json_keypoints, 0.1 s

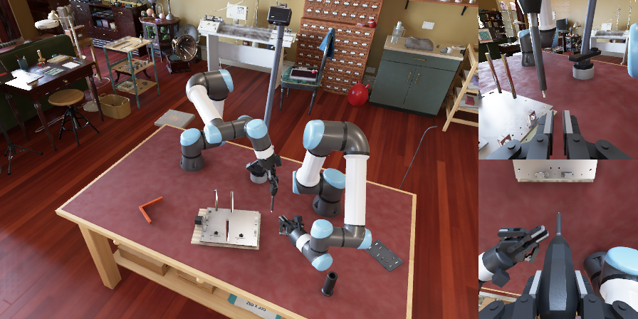R 342 195 326, -10 32 -94, -94 -34 -2, 32. L 374 270 136, -62 -77 -16, -77 64 -8, 10. Camera 1371 488 1252, -72 -33 -61, -42 91 2
{"right": {"points": [353.5, 156.6, 438.8, 366.1, 203.8, 326.2, 317.2, 186.3, 325.3]}, "left": {"points": [448.8, 362.1, 155.4, 362.4, 279.8, 135.2, 385.4, 260.7, 137.4]}}

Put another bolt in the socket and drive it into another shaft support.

{"right": {"points": [347.4, 124.4, 419.8, 355.5, 169.8, 307.1, 315.7, 155.6, 306.4]}, "left": {"points": [442.9, 392.7, 160.1, 359.9, 309.8, 130.9, 382.3, 290.7, 136.8]}}
